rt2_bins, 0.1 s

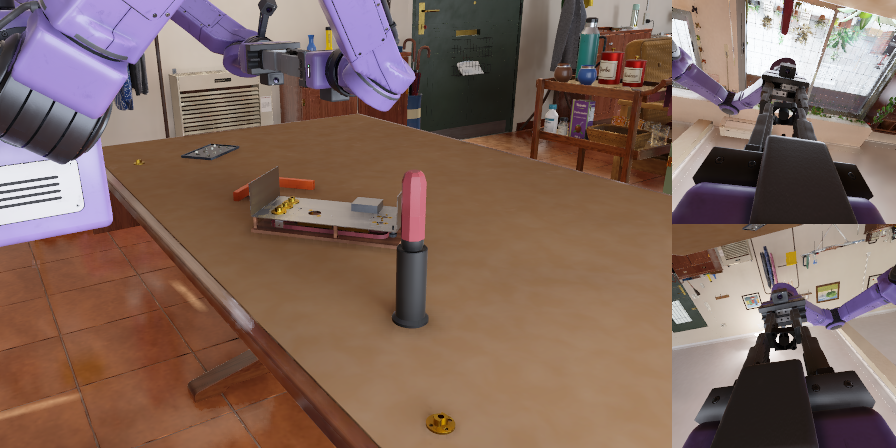R 472 -11 1062, 0 100 0, -100 0 1, 46. L 472 13 1063, 0 -100 1, 100 0 0, 31. Base. Camera 10 -875 1155, 48 80 -35, 85 -52 -2

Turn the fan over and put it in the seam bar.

0 128 127 128 128 128 128 131 128 128 128 128 128 128 254 128 128 128
